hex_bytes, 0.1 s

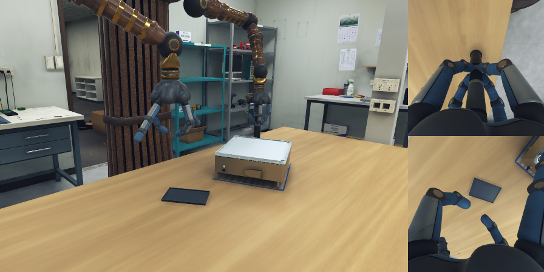R -105 226 894, 0 100 0, 82 0 -57, 40, tips 0 -30 163, 146 0 158, 0 30 163, -146 0 158. L 316 314 1587, 1 100 0, -100 1 -1, 22, tips 0 20 177, 19 0 176, 0 -22 178, -23 2 178. Base. Camera 1198, 0 25 97, 100 -1 0

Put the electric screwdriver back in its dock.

800800800800800800CB38008008008008008008008008008008008008087FD800800800800F63800800800800800800800800800800800800800800800
